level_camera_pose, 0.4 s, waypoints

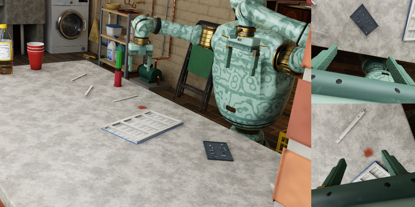R -37 478 1810, 1 100 1, 96 -1 28, 79. L 335 331 1374, 0 100 -1, -59 0 81, 110. Base. Camera 1415, 3 34 94, 100 -9 0
R491620703501600501596499528079 L584583594500600499441500581110 B500500500

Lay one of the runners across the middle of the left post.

R477636707501600500589500455071
